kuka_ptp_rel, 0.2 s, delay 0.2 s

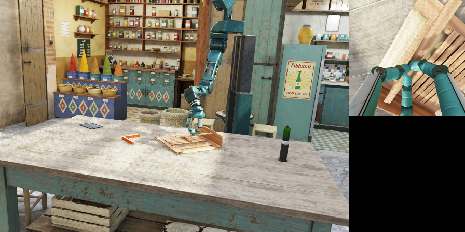R joints -54 30 67 36 -72 118, 333 456 103, 1 7 -100, 35 -93 -6, 7, tips 0 -3 149, 13 7 152, -16 9 151. Torso joints 739. Base. Camera 795 2104 605, -19 -95 -23, -98 18 5

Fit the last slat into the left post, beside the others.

PTP_REL {A1 0.37, A2 -0.35, A3 -3.30, A4 0.15, A5 2.53, A6 -1.31}
GRIP(0.0)
SET_index({index_x -0.1, index_y 0.0, index_z -1.0})
